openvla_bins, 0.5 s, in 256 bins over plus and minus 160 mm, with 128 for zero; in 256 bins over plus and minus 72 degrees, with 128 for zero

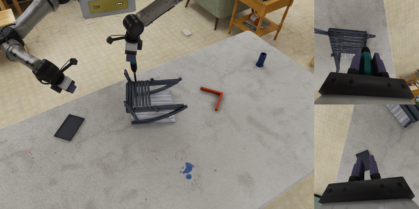R -396 -76 1120, 22 32 92, 86 38 -34, 16. L -128 -233 1186, -15 62 77, 1 -78 63, 30. Base. Camera 1064, -2 -64 -77

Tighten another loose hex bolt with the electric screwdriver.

128 128 128 128 128 128 44 128 129 128 128 128 128 1 128 128 128
